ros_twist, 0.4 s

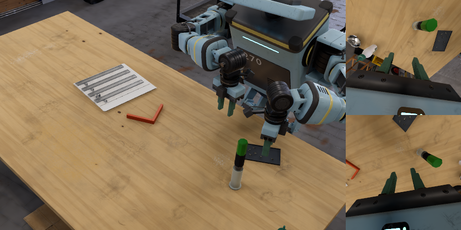R 468 82 1061, 0 0 -100, 11 99 0, 38. L 525 302 1062, 0 0 -100, -94 -33 0, 50. Base. Camera 1504 753 2036, -57 -51 -64, -68 73 3

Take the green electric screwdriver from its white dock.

right_twist: {linear: {x: 0.000, y: 0.000, z: 0.000}, angular: {x: 0.00, y: 0.00, z: 0.00}}
right_gripper: {position: 0.038}
left_twist: {linear: {x: 0.000, y: 0.000, z: 0.000}, angular: {x: 0.00, y: 0.00, z: 0.00}}
left_gripper: {position: 0.050}
cmd_vel: {linear: {x: 0.000, y: 0.089}, angular: {z: -0.001}}
